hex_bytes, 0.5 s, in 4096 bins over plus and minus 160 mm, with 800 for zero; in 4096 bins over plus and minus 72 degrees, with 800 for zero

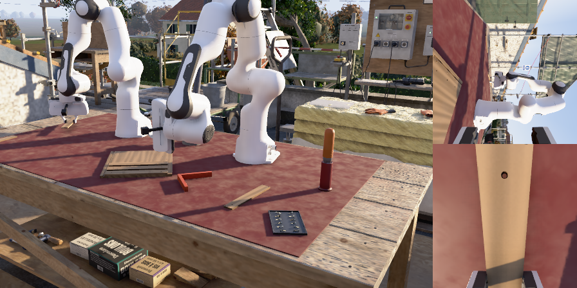R -785 539 2282, 0 100 0, -100 0 -7, 33. L -260 392 1627, -84 0 54, 0 -100 0, 55. Camera 1341, 0 28 96, 100 -1 0

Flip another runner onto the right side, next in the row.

B307B564E8CE80D854FFF8008007F98008008004EE
